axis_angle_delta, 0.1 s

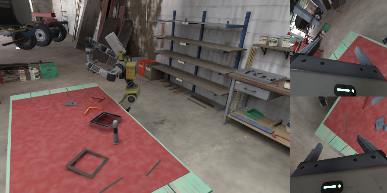R 403 22 391, 0 0 -100, -1 100 0, 110. L 354 173 325, 33 -88 -33, -58 9 -81, 110. Base. Camera -336 2150 894, 4 -91 -40, -100 -6 3

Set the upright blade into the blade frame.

right position: 0.0 0.0 0.0
left position: -2.7 0.4 -6.6; rotation: 0.79 -0.26 -0.56 21.5
base: 0.0 0.0 0.0
